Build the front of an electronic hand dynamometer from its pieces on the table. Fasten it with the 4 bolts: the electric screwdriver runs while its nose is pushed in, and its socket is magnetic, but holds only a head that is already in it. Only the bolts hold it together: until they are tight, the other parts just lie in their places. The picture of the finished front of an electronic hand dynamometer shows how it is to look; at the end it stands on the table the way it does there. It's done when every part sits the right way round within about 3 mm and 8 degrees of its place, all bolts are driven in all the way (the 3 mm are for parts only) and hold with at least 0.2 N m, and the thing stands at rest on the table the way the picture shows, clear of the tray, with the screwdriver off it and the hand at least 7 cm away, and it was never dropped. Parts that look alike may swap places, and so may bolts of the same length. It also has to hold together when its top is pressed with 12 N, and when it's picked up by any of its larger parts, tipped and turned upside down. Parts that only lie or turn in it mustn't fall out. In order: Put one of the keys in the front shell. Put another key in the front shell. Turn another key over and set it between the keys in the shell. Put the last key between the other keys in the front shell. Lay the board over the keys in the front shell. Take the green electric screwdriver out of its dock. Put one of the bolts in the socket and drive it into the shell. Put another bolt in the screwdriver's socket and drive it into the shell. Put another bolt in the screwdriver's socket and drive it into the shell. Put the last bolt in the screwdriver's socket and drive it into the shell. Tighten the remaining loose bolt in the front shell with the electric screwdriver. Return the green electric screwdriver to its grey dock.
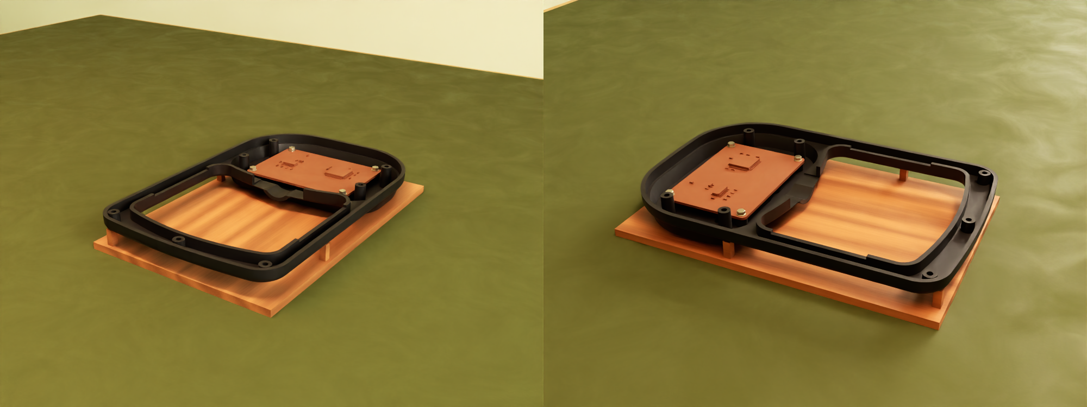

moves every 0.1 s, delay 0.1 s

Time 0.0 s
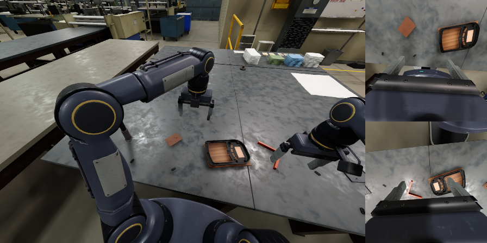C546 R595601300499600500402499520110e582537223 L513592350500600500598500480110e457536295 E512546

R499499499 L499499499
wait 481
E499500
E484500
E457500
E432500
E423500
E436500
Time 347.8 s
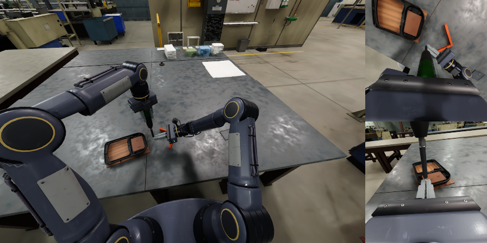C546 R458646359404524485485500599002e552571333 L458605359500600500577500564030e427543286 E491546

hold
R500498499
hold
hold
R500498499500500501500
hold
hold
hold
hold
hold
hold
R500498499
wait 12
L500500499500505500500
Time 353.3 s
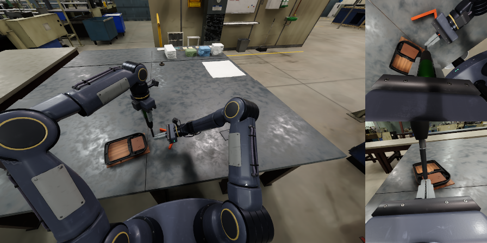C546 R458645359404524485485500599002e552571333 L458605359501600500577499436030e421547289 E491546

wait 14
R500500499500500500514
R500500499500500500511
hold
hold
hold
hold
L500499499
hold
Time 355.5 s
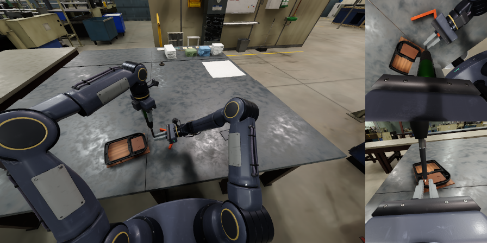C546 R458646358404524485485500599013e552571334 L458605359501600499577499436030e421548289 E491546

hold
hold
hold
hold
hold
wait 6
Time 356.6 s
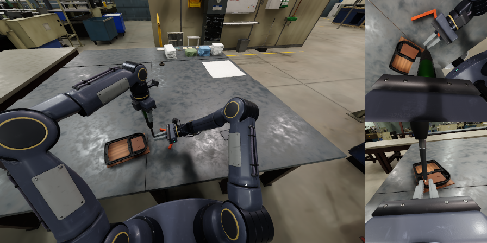C546 R458646359404524485485500599013e552571334 L458605359501600499577499436030e421548289 E491546

hold
hold
hold
hold
hold
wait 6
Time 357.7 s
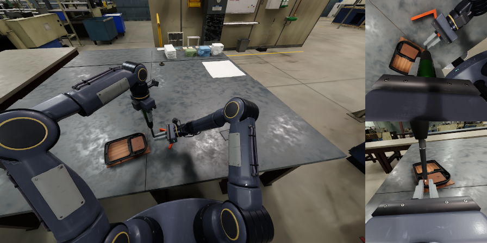C546 R458646358404524485485500599013e552571334 L458605359501600499577499436030e421548289 E491546

hold
hold
hold
hold
hold
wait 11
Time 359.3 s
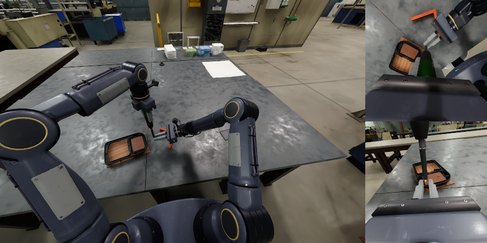C546 R458646358404524485485500599013e552571334 L458605359501600499577499436030e421548289 E491546

hold
hold
hold
hold
hold
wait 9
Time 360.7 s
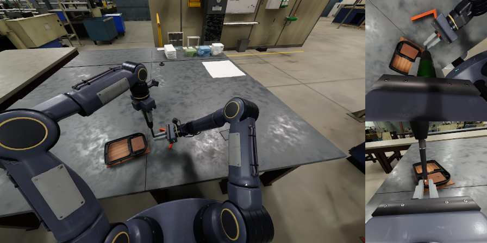C546 R458646358404524485485500599013e552571334 L458605359501600499577499436030e421548289 E491546

hold
hold
hold
hold
hold
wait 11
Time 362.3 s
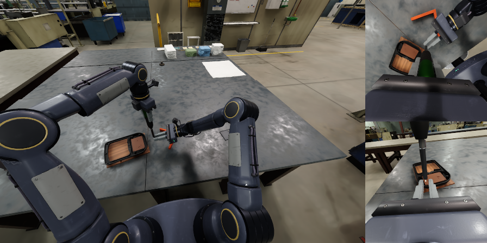C546 R458646358404524485485500599013e552571334 L458605359501600499577499436030e421548289 E491546

hold
hold
hold
hold
hold
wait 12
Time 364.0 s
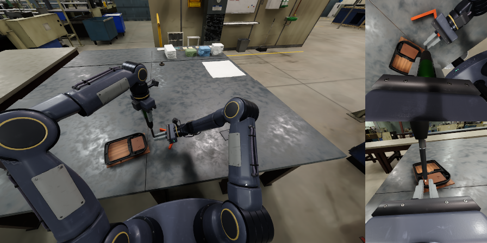C546 R458646358404524485485500599013e552571334 L458605359501600499577499436030e421548289 E491546

hold
hold
hold
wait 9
R505498500 L495497499
R515496501500500499500 L483495499
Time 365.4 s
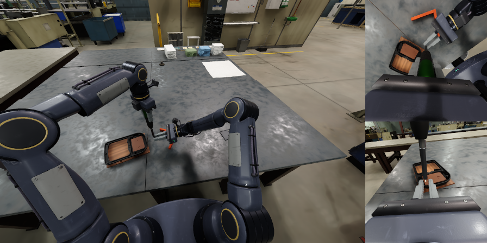C546 R458646358404524485485500599013e552571334 L458605359501600499577499436030e421548289 E491546

R513497499502502493500 L471496503
R496502493505506482500 L462501513
R480508488506508474487 L459510523500500501500
R474511487507509471500 L460518530
R475513489507510471500 L468525530
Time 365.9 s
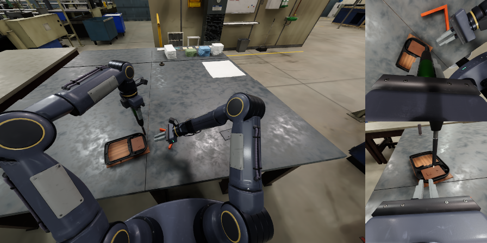C546 R458647357411546494491497600013e548560326 L442607364501600499577499436030e417550290 E491546

R479515491507510471500 L477532524
R481517493507509475500e434485461 L486533515e492519515
R483522496506507482500 L493527506
R488525498504504488500 L499517501
R495521500 L502507500
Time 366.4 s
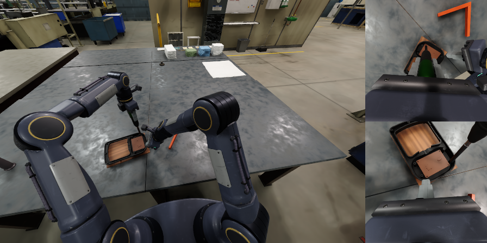C546 R446656353442580514504486599000e518550308 L431623376500600499577499436030e414559299 E491546

R499514500500501499500 L502500499
R500506500
hold
hold
hold
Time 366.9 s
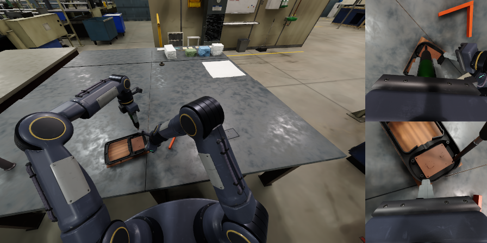C546 R445662353446583516506485599000e512553308 L431625376500600499577499436030e413560299 E491546

hold
hold
hold
hold
hold
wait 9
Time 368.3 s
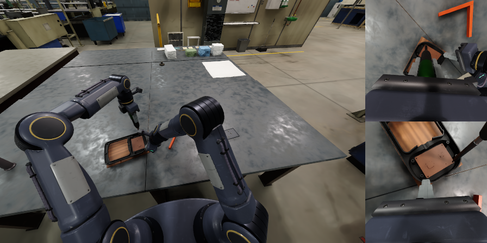C546 R445662353446583516506485599000e512553308 L431625376500600499577499436030e413560299 E491546

hold
hold
hold
hold
hold
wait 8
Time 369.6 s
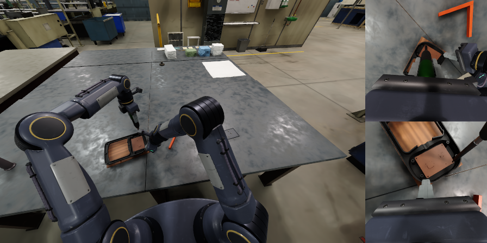C546 R445662353446583516506485599000e512553308 L431625376500600499577499436030e413560299 E491546

hold
hold
hold
hold
hold
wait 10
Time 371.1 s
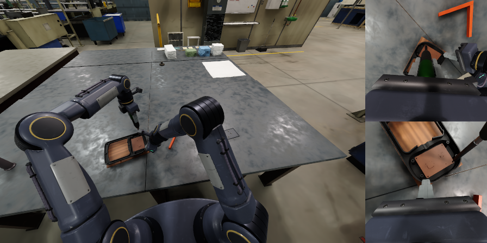C546 R445662353446583516506485599000e512553308 L431625376500600499577499436030e413560299 E491546

hold
hold
hold
hold
hold
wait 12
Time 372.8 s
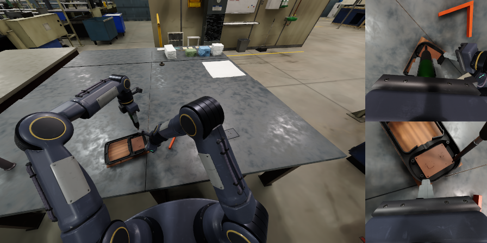C546 R445662353446583516506485599000e512553308 L431625376500600499577499436030e413560299 E491546

hold
hold
hold
hold
hold
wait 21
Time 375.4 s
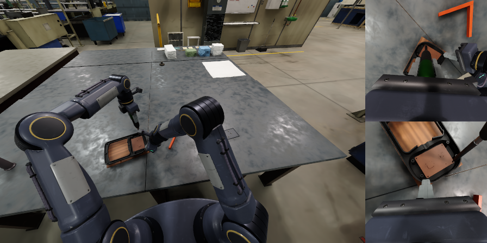C546 R445662353446583516506485599000e512553308 L431625376500600499577499436030e413560299 E491546

hold
hold
hold
hold
hold
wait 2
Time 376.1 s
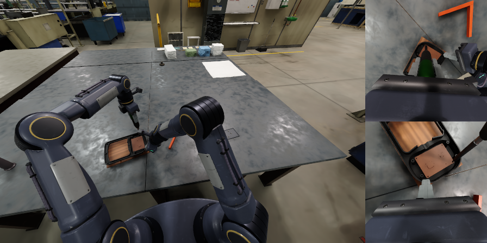C546 R445662353446583516506485599000e512553308 L431625376500600499577499436030e413560299 E491546

hold
hold
hold
hold
hold
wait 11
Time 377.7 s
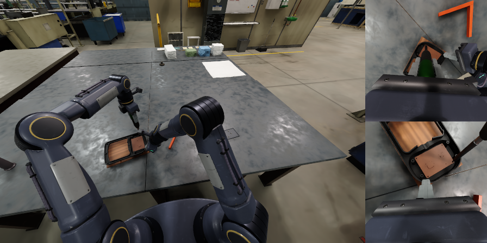C546 R445662353446583516506485599000e512553308 L431625376500600499577499436030e413560299 E491546

hold
hold
hold
hold
hold
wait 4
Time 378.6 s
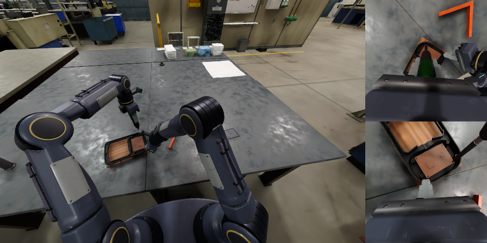C546 R445662353446583516506485599000e512553308 L431625376500600499577499436030e413560299 E491546

hold
hold
hold
hold
hold
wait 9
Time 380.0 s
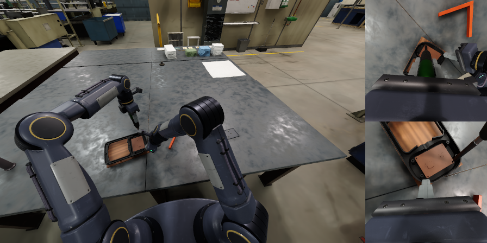C546 R445662353446583516506485599000e512553308 L431625376500600499577499436030e413560299 E491546

hold
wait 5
L500499500
hold
L500500501
L500500500
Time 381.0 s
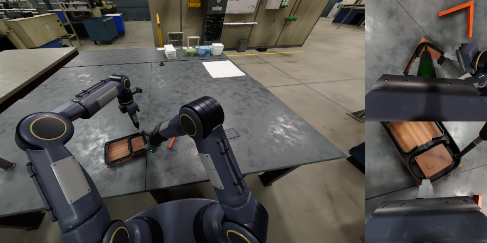C546 R445662353446583516506485599000e512553308 L431625376500600499577499436030e413560300 E491546

L500501499
L500501499
L501501499
hold
L501501500
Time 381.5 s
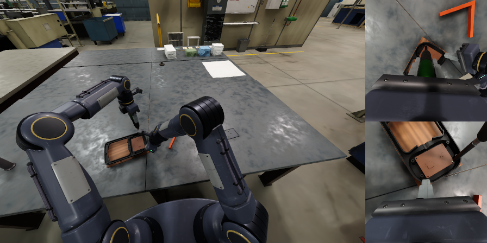C546 R445662353446583516506485599000e512553308 L430626376500600499577500436030e413560300 E491546

L501502500
L501503500
hold
hold
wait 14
L500500499
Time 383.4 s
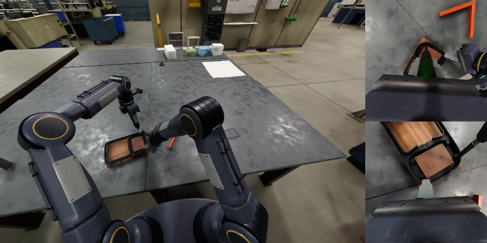C546 R445662353446583516506485599000e512553308 L430626376500600499577499436030e413561301 E491546

L500498499
L501498499
hold
hold
hold
L501499499
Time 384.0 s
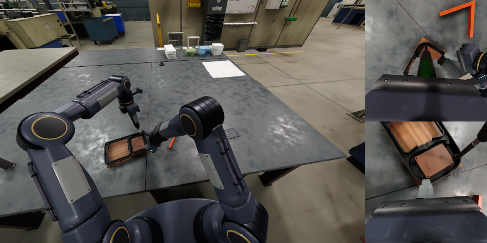C546 R445662353446583516505485599000e512553308 L430626376500600499577499436030e413560300 E491546

L501500499
L501500499
L500501499
hold
hold
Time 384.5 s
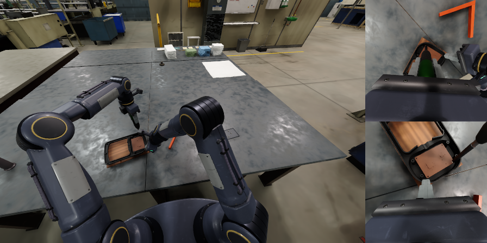C546 R445662353446583516505485599000e512553308 L430627376500600499577499436030e413561300 E491546

hold
hold
hold
hold
hold
hold
hold
hold
hold
hold
hold
L501499499
hold
L501500499
L501501499
hold
L501502499
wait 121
L501503499
L501504499
